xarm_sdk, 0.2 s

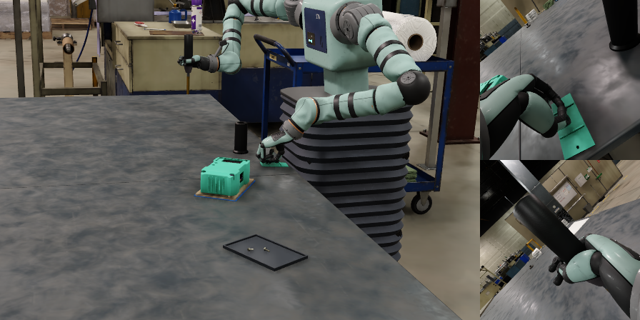R 494 -251 226, 70 71 3, 72 -70 -3, 0, tips 12 49 97, 19 38 102, 3 26 98. L 337 291 3, 3 -21 -98, -100 1 -4, 0, tips 15 -34 90, 16 -44 91, 5 -38 53. Base. Camera 935 2140 566, -26 -93 -27, -97 26 3
right.set_servo_cartesian([493.9, -251.0, 226.1, -47.2, -87.4, -87.1])
right.set_gripper_position(0)
right.move_thumb(12.3, 49.3, 96.8)
right.move_index(18.8, 38.2, 102.5)
right.move_middle(3.0, 26.3, 98.4)
left.set_servo_cartesian([336.7, 291.1, 3.4, -177.8, -12.2, -91.3])
left.set_gripper_position(0)
left.move_thumb(15.1, -34.2, 89.8)
left.move_index(16.0, -44.0, 91.0)
left.move_middle(5.2, -38.1, 52.6)
base.move(0.0, 0.0, 0.0)

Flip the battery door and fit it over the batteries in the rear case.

right.set_servo_cartesian([493.6, -251.1, 226.5, -50.4, -87.5, -84.0])
right.move_thumb(12.5, 62.2, 89.8)
right.move_index(15.3, 25.2, 95.0)
right.move_middle(2.3, 23.6, 96.4)
left.set_servo_cartesian([326.7, 291.1, 4.1, -177.8, -12.2, -91.3])
left.move_thumb(15.5, -37.5, 88.0)
left.move_index(17.0, -40.0, 89.0)
base.move(0.0, -0.2, 0.0)
